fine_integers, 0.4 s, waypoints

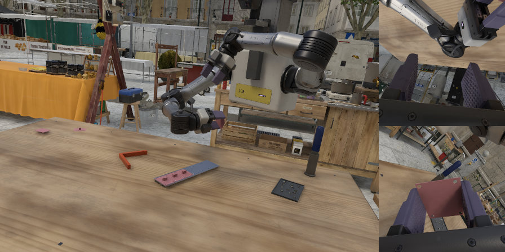R 393 65 228, -96 27 3, 16 48 86, 48. L 416 15 396, 43 -25 -87, 5 97 -25, 60. Base. Camera 1205 756 501, -66 -70 -28, -74 66 9
39349,6509,22825,6074,-15224,-10283,4816,41637,1451,39637,-130,26673,-3589,6035,0,0,0

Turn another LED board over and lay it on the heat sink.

42885,3423,28278,3380,-11090,-12783,3845,41674,1513,39627,-119,26687,-3610,6035,-5,-5,0
